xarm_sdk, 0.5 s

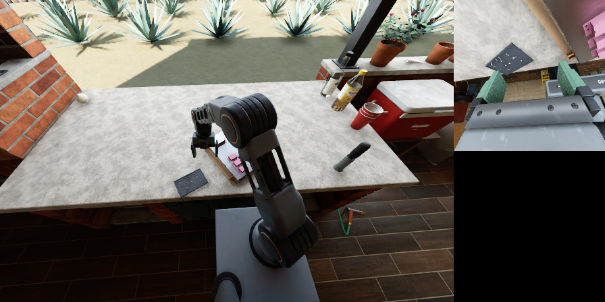R 437 235 120, -34 1 -94, -2 -100 -1, 94. Base. Head -4 54. Camera 13 161 716, 59 -4 -81, -7 -100 0
arm.set_servo_cartesian([436.9, 234.6, 120.1, -179.6, 19.7, -1.0])
arm.set_gripper_position(849)
base.move(0.0, 0.0, 0.0)
head.move(-3.9, 54.0)

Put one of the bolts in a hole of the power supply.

arm.set_servo_cartesian([412.3, 249.2, 119.6, -179.6, 25.5, 42.3])
base.move(0.1, 0.0, 0.0)
head.move(-4.1, 54.0)
